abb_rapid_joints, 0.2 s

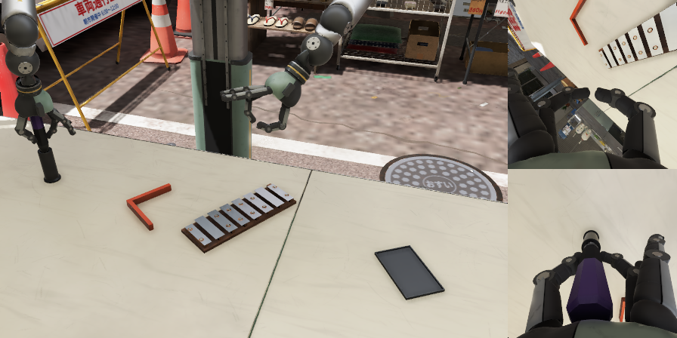R joints 88 26 -126 69 -64 10 -11, 573 -282 146, -11 -12 -99, -84 54 2, 20, tips 0 -21 144, 23 87 142, 0 17 145, -23 78 145. L joints 44 82 -70 109 -26 6 37, 531 323 255, 49 -52 -70, -11 76 -64, 6, tips 0 13 129, 23 -103 129, 0 -11 130, -23 -100 132. Torso joints 884. Base. Camera 1512 609 808, -80 -23 -56, -28 96 1
T_ROB_R: MoveAbsJ [87.8,25.5,-126.0,69.0,-63.6,9.9,-11.2], vmax, fine, tool0;
T_ROB_R: g_MoveTo 20.3;
T_ROB_R: Set_thumb [0.0,-21.0,144.0];
T_ROB_R: Set_index [23.0,86.7,141.5];
T_ROB_R: Set_middle [0.0,16.9,144.6];
T_ROB_R: Set_ring [-23.0,77.6,145.2];
T_ROB_L: MoveAbsJ [44.3,81.9,-70.4,109.3,-25.9,5.7,37.4], vmax, fine, tool0;
T_ROB_L: g_MoveTo 5.9;
T_ROB_L: Set_thumb [0.0,12.7,129.1];
T_ROB_L: Set_index [23.0,-102.5,128.9];
T_ROB_L: Set_middle [0.0,-10.9,130.5];
T_ROB_L: Set_ring [-23.0,-99.7,131.7];
Set_torso [884.4];
Set_base [0.0,0.0,0.0];

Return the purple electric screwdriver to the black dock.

T_ROB_R: MoveAbsJ [87.3,25.3,-126.1,68.4,-63.3,9.8,-11.4], vmax, fine, tool0;
T_ROB_R: g_MoveTo 5.0;
T_ROB_R: Set_thumb [0.0,1.8,134.2];
T_ROB_R: Set_index [23.0,88.7,139.9];
T_ROB_R: Set_middle [0.0,-16.7,125.7];
T_ROB_L: MoveAbsJ [44.2,81.9,-70.4,109.3,-25.9,5.7,37.4], vmax, fine, tool0;
T_ROB_L: g_MoveTo 6.0;
T_ROB_L: Set_thumb [0.0,12.4,128.7];
T_ROB_L: Set_index [23.0,-102.0,129.3];
T_ROB_L: Set_middle [0.0,-11.4,130.4];
T_ROB_L: Set_ring [-23.0,-103.3,128.3];
Set_base [0.0,0.2,0.0];
